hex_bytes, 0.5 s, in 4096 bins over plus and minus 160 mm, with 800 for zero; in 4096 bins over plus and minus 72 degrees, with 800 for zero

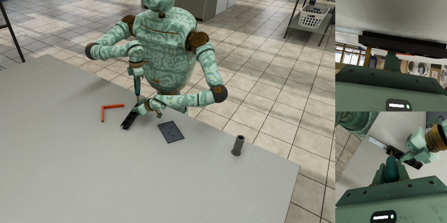R -148 690 1069, 0 100 0, 38 0 -92, 32. L -167 816 1009, -71 58 40, -49 0 -87, 0. Base. Camera 866, 2 63 77, 100 -3 0

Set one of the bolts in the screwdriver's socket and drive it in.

80180D805800800800CCD800800800800800800FF5800800800
